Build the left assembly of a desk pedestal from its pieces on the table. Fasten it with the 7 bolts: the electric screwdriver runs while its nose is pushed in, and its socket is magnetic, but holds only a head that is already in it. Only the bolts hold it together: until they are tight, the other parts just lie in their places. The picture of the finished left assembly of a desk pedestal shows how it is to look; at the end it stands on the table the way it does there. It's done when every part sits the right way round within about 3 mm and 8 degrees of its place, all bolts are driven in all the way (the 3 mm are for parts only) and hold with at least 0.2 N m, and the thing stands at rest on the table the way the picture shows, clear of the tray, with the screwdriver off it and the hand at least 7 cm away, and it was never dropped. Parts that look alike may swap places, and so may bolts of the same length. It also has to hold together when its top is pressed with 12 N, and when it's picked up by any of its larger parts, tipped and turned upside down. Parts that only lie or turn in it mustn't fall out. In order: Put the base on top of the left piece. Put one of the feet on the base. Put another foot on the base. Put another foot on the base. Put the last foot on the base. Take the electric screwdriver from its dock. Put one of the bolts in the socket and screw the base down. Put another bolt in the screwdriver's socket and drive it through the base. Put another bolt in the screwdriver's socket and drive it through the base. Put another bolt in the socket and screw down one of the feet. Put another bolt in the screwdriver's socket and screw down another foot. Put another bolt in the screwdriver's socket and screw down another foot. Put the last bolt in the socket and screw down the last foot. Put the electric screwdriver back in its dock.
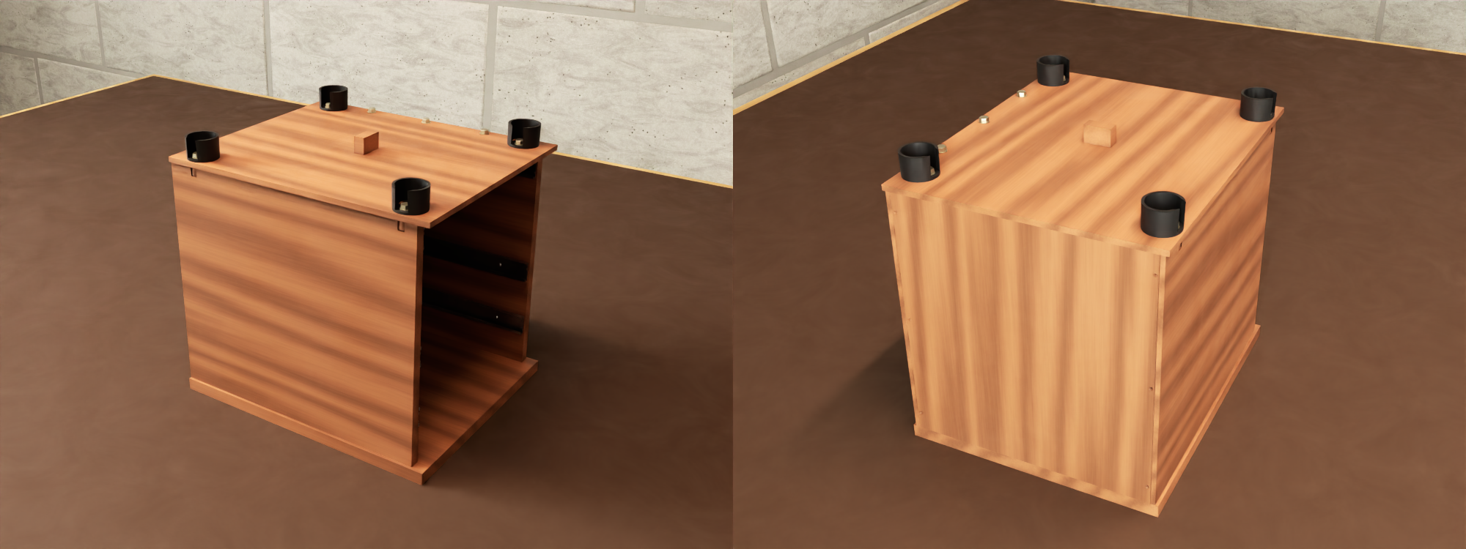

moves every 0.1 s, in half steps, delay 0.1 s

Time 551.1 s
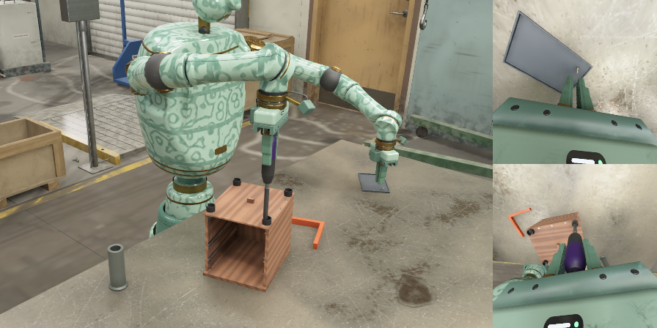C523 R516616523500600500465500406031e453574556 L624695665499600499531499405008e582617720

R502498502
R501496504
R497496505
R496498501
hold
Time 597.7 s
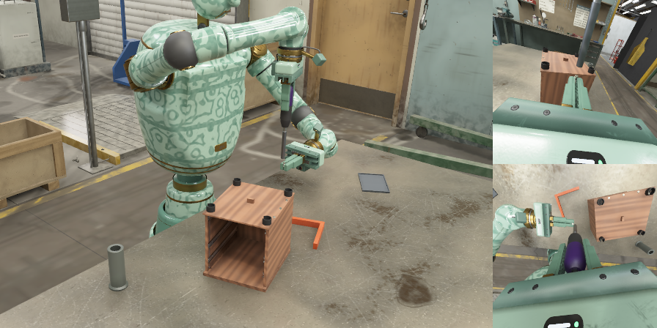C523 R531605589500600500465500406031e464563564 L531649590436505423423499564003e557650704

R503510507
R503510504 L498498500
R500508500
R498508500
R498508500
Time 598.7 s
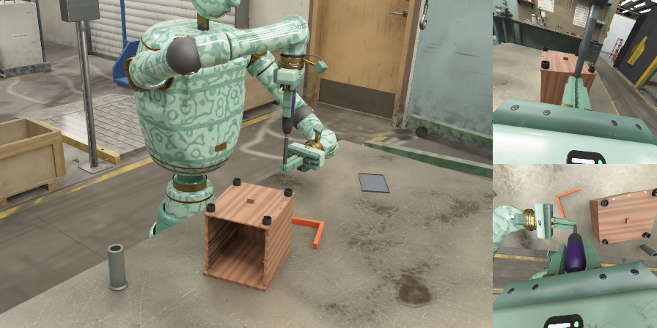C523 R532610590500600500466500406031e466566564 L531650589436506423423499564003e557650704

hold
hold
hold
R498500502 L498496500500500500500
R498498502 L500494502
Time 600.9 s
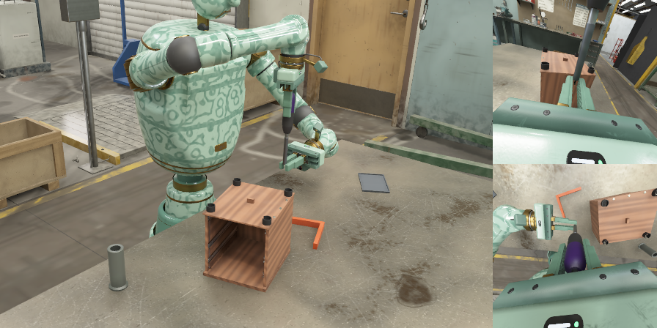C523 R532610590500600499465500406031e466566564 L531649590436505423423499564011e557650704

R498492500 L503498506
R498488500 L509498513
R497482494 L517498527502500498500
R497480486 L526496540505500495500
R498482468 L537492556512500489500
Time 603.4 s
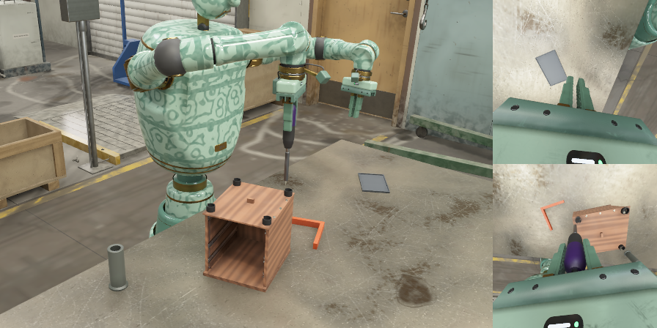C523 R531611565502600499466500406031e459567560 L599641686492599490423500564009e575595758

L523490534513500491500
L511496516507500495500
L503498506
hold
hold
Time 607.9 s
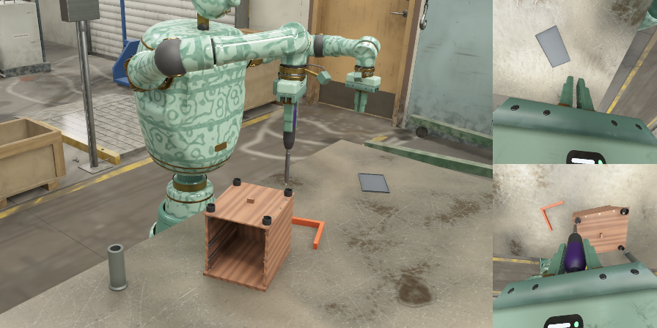C523 R531611564502600499466500406031e459567560 L605640694500600500423500564009e574594759

R502500491
R504500491
R502500491
R501504494
R499506496
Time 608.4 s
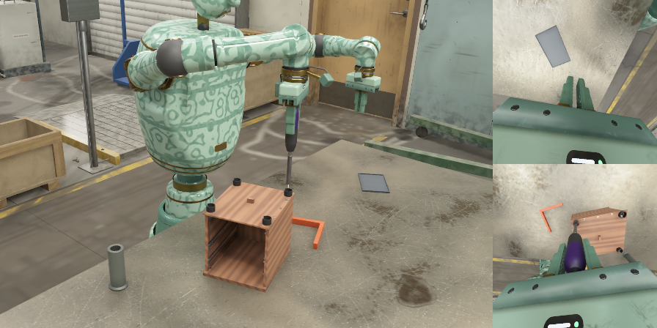C523 R532612561502600499466500406031e460567561 L605640694500600500423500564009e574594759

R498508498
R498508500
R498506502
R498504500
R498506500
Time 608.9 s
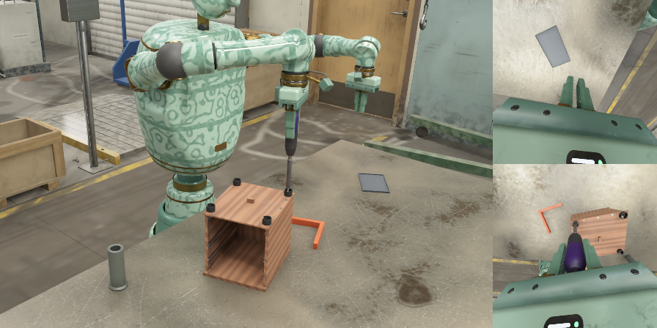C523 R532614561502600499466500406031e460569560 L605640694500600500423500564009e574594759

R498508500
R496504501
R494502501
R494500503
R497498505
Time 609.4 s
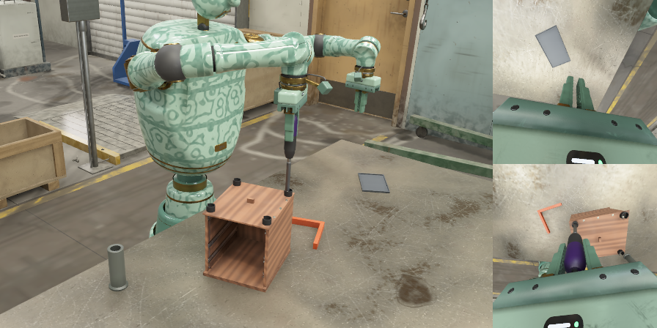C523 R532616561502600499466500406031e459570559 L605640694500600500423500564009e574594759

hold
R498498500
hold
R500500500
R498500502
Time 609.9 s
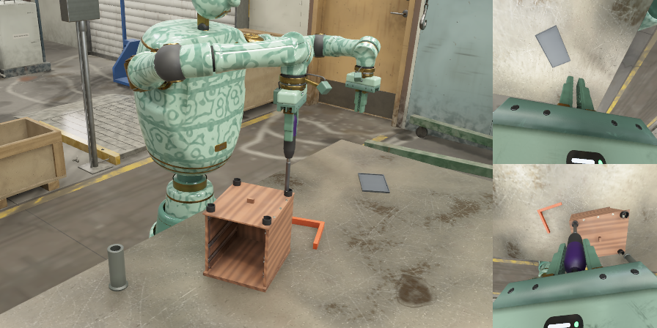C523 R531616561502600499466500406031e459570559 L605640694500600500423500564009e574594759

hold
R498500500
R499500496
R500500498
R500500502
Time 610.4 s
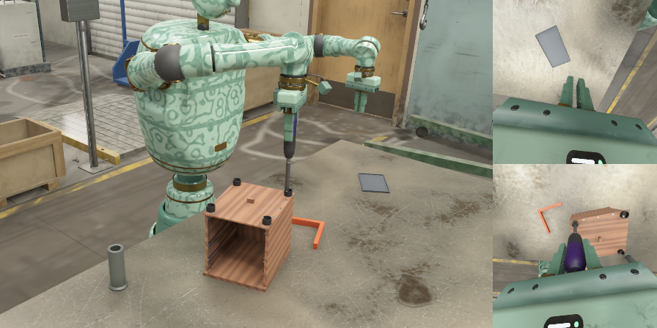C523 R531616561502600500466500406031e459570559 L605640694500600500423500564009e574594759

R499500504
R494502501
R498502498
R502502498
R502502502
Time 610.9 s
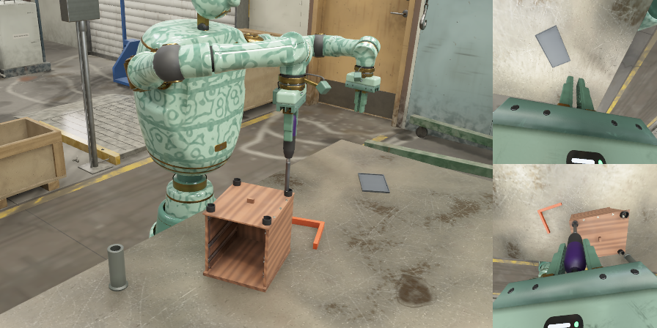C523 R531616561502600499466500406031e458570559 L605640694500600500423500564009e574594759

R499502504
R496502503
R498504498
R500504498
R502504502
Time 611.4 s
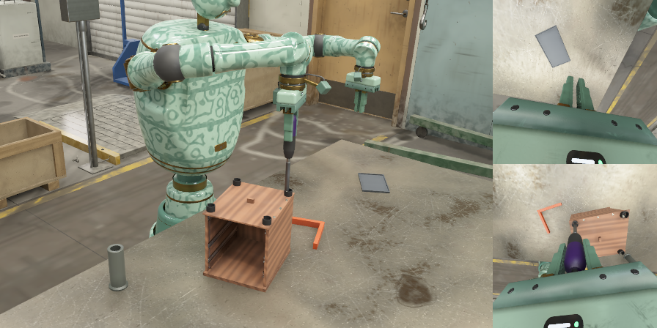C523 R531616561502600499466500406031e458570559 L605640694500600500423500564009e574594759

R500504502
R496504501
R500498500
R500498500
hold
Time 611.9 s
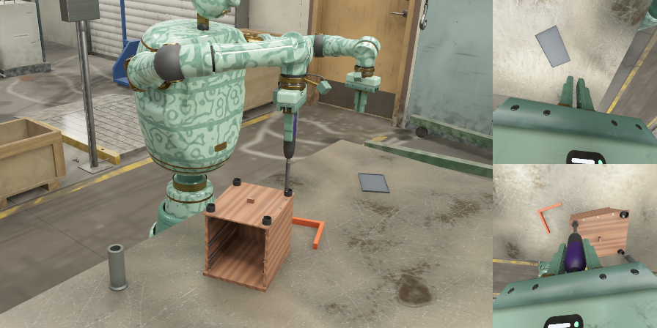C523 R531616561502600499466500406031e459570559 L605640694500600500423500564009e574594759

hold
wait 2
R500500500
R502498500
R504494499
hold
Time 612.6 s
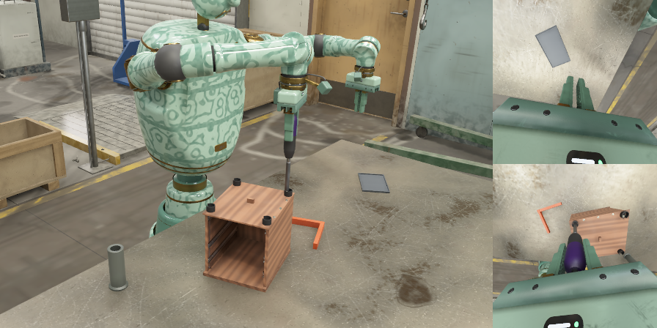C523 R532616561501600499466500406031e459570559 L605640694500600500423500564009e574594759

hold
hold
hold
hold
hold
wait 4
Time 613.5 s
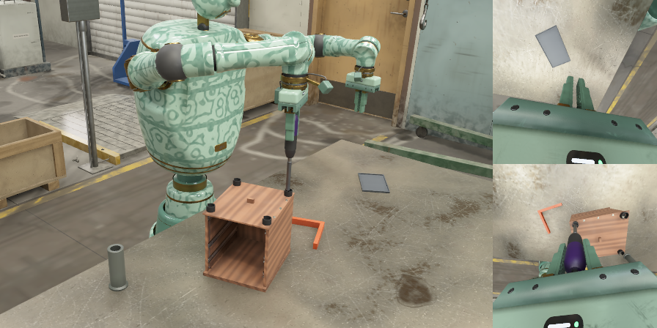C523 R532616561502600499466500406031e459569560 L605640694500600500423500564009e574594759

R496498501
R494500501
hold
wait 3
R498500502
hold
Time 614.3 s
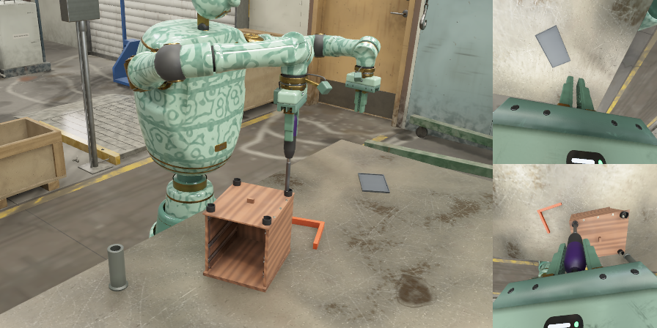C523 R532616561502600499466500406031e459570559 L605640694500600500423500564009e574594759

R498500500
R498500498
R500500500
R500498502
R498500502
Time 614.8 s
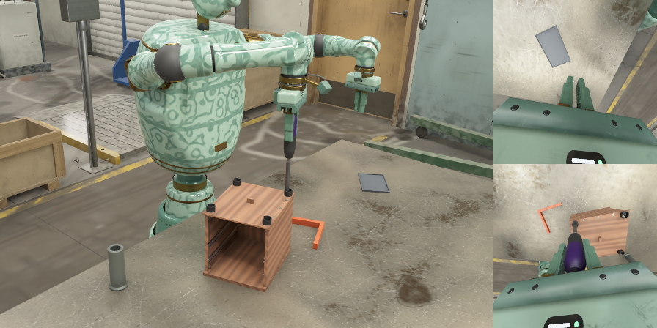C523 R532616561502600499466500406031e459570559 L605640694500600500423500564009e574594759

R496500503
R498500498
R502500498
R502502502
hold
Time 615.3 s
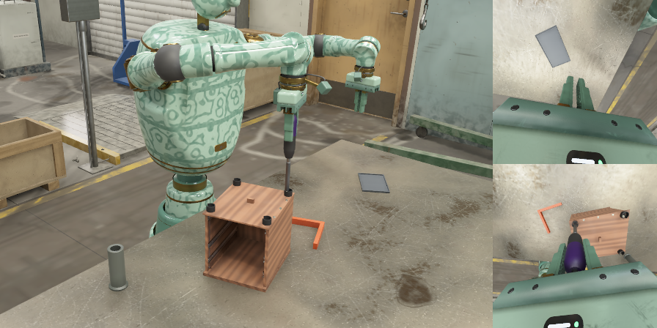C523 R532616561502600500466500406031e459570559 L605640694500600500423500564009e574594759

R498502502
R496502499
R500502498
R502502502
R499502504
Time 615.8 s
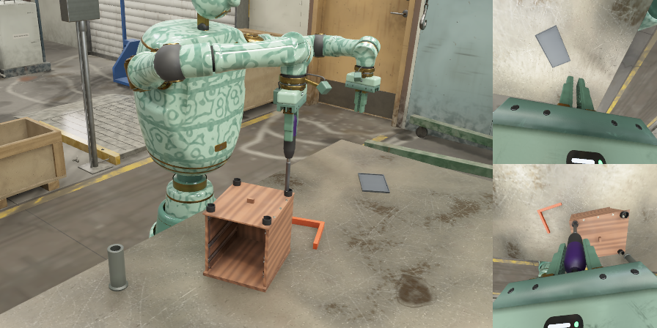C523 R532616561502600499466500406031e459570559 L605640694500600500423500564009e574594759

R497504505
R496506501
hold
R500498500500500500500
hold
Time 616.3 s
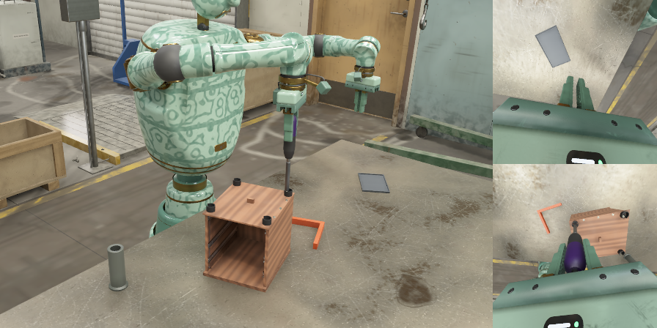C523 R531616561502600499465499406031e458570559 L605640694500600500423500564009e574594759

hold
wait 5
R500498500
R500496500
R500494500500500500500
hold
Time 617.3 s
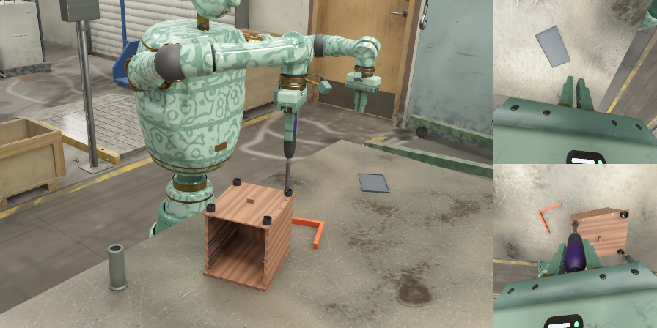C523 R532616561502600498466499406031e459570559 L605640694500600500423500564009e574594759

R498496500
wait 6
R498498502
hold
R496500503
hold
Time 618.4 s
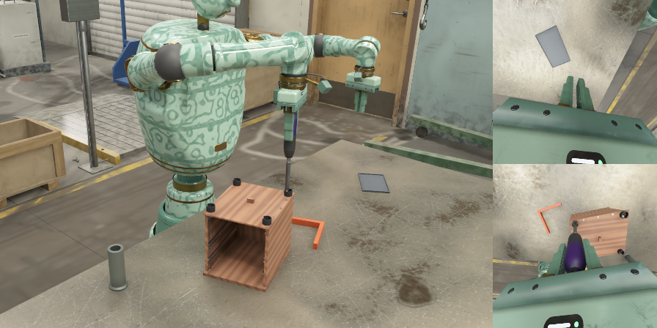C523 R532616561502600498465499406031e459569559 L605640694500600500423500564009e574594759

hold
R500498502
hold
R498498502
R498498500502500500500
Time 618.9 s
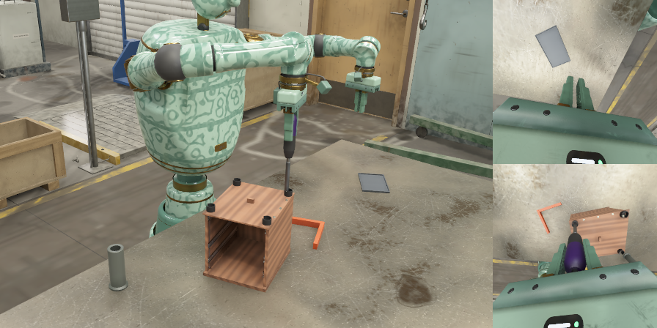C523 R531616561502600498465499406031e459569559 L605640694500600500423500564009e574594759

R500498498
R502498500
R499500504
hold
R498500500
